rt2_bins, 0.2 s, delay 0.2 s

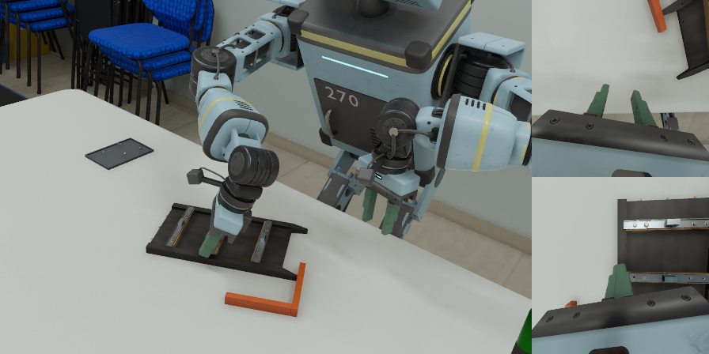R 614 -21 791, 24 -30 -92, -76 -65 1, 0. L 403 225 878, -1 0 -100, -24 -97 0, 40. Base. Camera 1243 572 1461, -70 -51 -50, -63 77 8

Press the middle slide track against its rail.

0 128 128 128 128 128 128 254 128 128 128 128 128 128 162 128 128 128
